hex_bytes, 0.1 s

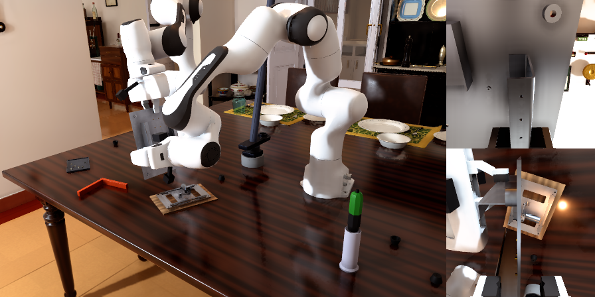R -241 293 1178, 17 97 -15, -67 22 71, 30. L -241 403 1105, -71 18 68, -69 0 -72, 12. Camera 632, -1 35 94, 100 2 0

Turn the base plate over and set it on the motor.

8008008008008008009F4800800800800800800FFF
